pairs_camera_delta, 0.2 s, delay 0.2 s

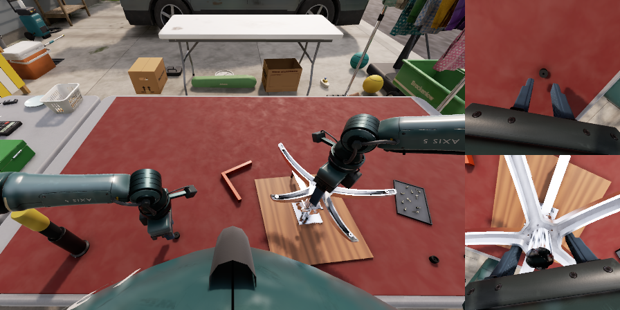R 250 100 549, -1 68 73, 78 -45 43, 77. L -178 209 569, 1 68 73, 25 71 -66, 32. Base. Head 0 47. Camera 618, 0 -68 -73

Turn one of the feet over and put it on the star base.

R: position x=+0 y=-1 z=-1 rotation rx=+0.1 ry=+0.0 rz=+0.0 grip=+11 | L: position x=+0 y=+0 z=+0 | base forward=+0 left=+0 turn_left=+0.0
